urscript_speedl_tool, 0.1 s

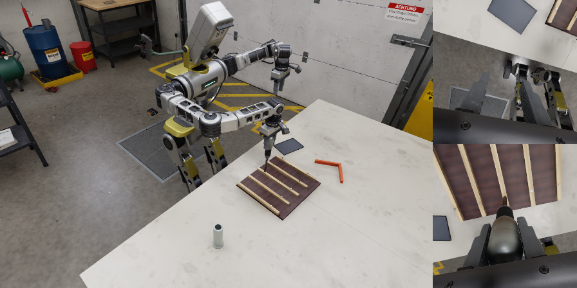R 246 807 982, 0 100 0, -73 0 -68, 36. L 325 692 1290, 1 100 0, -65 0 -76, 44. Base. Camera 1011, 0 63 77, 100 0 0

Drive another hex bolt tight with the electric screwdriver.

speedl(in_tool([0.000, 0.000, 0.000, 0.00, 0.00, 0.00]), a=5) # right
rq_move(196) # right
speedl(in_tool([0.000, 0.000, 0.000, 0.00, 0.00, 0.00]), a=5) # left
rq_move(153) # left
set_base([0.000, 0.000, 0.00])
